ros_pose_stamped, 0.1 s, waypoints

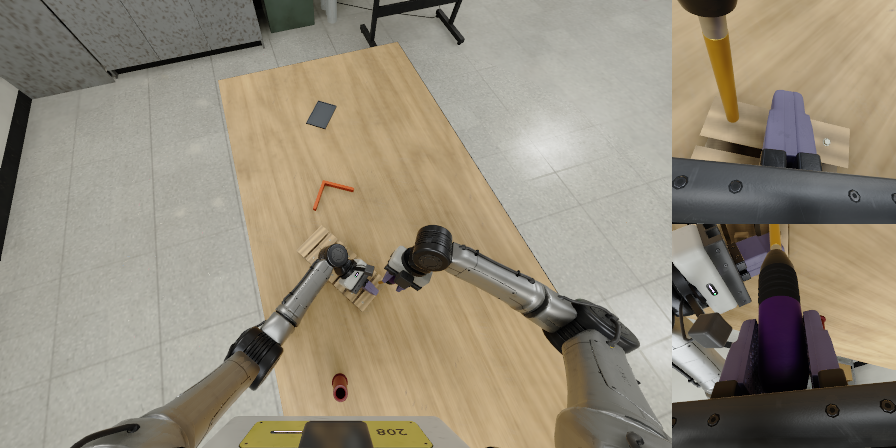R 311 -156 972, -24 26 -94, -55 -83 -9, 31. L 300 -117 823, -53 -73 -43, -81 59 0, 0. Base. Head 0 69. Camera 216 0 1614, 37 0 -93, 0 -100 0
right_pose: {position: {x: 0.3106, y: -0.1556, z: 0.9725}, orientation: {x: -0.944, y: 0.278, z: 0.153, w: 0.093}}
right_gripper: {position: 0.0314}
left_pose: {position: {x: 0.2998, y: -0.1171, z: 0.8225}, orientation: {x: 0.382, y: -0.754, z: 0.242, w: 0.476}}
left_gripper: {position: 0.0000}
base: {forward: 0.0000, left: 0.0000, turn_left: 0.000}
head: {pan: 0.000, tilt: 1.196}

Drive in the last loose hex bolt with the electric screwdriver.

right_pose: {position: {x: 0.3138, y: -0.1504, z: 0.9705}, orientation: {x: -0.943, y: 0.281, z: 0.158, w: 0.078}}
right_gripper: {position: 0.0004}
left_pose: {position: {x: 0.2994, y: -0.1162, z: 0.8213}, orientation: {x: 0.382, y: -0.756, z: 0.240, w: 0.474}}
base: {forward: -0.0001, left: -0.0001, turn_left: 0.000}
head: {pan: 0.009, tilt: 1.196}
